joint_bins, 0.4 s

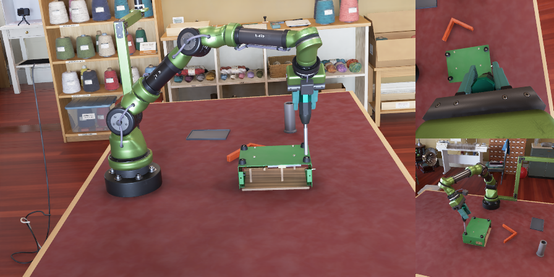R joints 7 43 -23 53 -94 -123 -71, 509 -56 243, 0 50 -86, 100 1 0, 36. Camera 380 -1506 680, -9 94 -34, 99 7 -8

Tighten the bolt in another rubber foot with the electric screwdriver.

128 129 128 128 128 128 127 70
